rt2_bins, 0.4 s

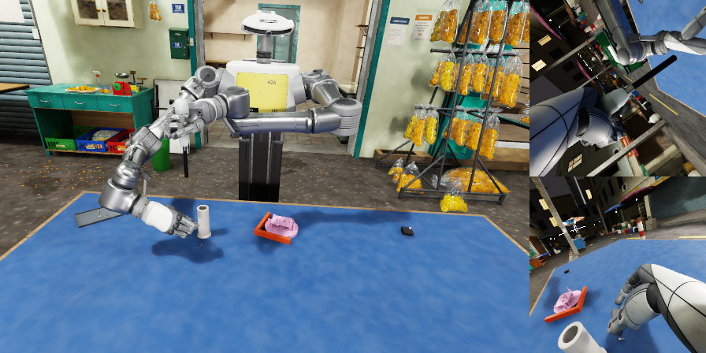R 651 -176 103, -53 60 -60, 73 69 4, 0, tips 18 39 122, 19 63 124, 7 47 80, -11 43 71. L 727 -185 411, 99 -9 -10, 10 99 10, 0, tips 19 -51 133, 17 -65 134, 7 -41 79, -10 -36 73. Base. Camera 1391 39 628, -90 -1 -43, -3 100 5

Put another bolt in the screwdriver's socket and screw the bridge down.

0 124 131 108 85 92 147 255 128 128 128 128 128 128 128 128 128 128 128 128 128 128 128 128 128 128 255 128 128 128 128 128 128 128 128 128 128 128 128 128 128 128
